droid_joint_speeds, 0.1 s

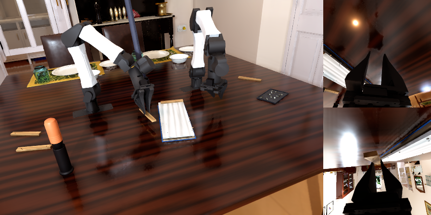R joints 57 -7 137 17 127 37, 296 -84 49, 74 5 -67, -12 99 -6, 18. L joints 15 11 106 63 90 -43, 343 255 66, 1 0 -100, 85 53 1, 35. Camera 1188 -324 542, -84 29 -46, 36 93 -7

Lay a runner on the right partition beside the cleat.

[0.47, 0.24, -0.25, 0.91, 0.39, 1.45, 0.90, -0.79, 0.05, -0.04, 0.00, 0.00, 0.01, 0.54]
